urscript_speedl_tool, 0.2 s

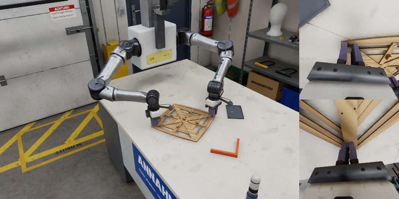R -25 871 1203, 0 100 0, 28 0 -96, 6. L 335 862 1267, 0 100 0, -73 0 -69, 14. Base. Camera 896, -3 51 86, 100 6 0

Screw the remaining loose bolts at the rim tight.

speedl(in_tool([0.000, 0.001, -0.005, 0.00, 0.00, 0.00]), a=5) # right
rq_move(208) # right
speedl(in_tool([0.000, 0.000, 0.000, 0.00, 0.00, 0.00]), a=5) # left
rq_move(189) # left
set_base([0.000, 0.000, 0.00])
